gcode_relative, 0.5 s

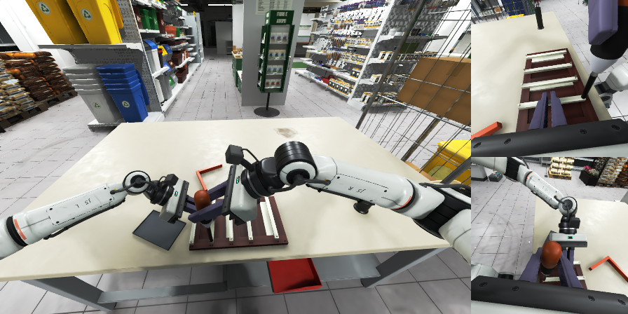R 391 72 186, 13 75 -65, 99 -17 0, 35. L 471 51 38, 0 -75 -66, -100 0 0, 8. Base. Head -4 38. Camera 155 -6 531, 79 -5 -61, -7 -100 0

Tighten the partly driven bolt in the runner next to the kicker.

T1 G91 G1 X3.8 Y-2.1 Z16.2 A0.1 B-0.1 C0.0 S0.3
T2 G91 G1 X0.0 Y0.0 Z0.0 A0.0 B0.0 C0.0 S9.1
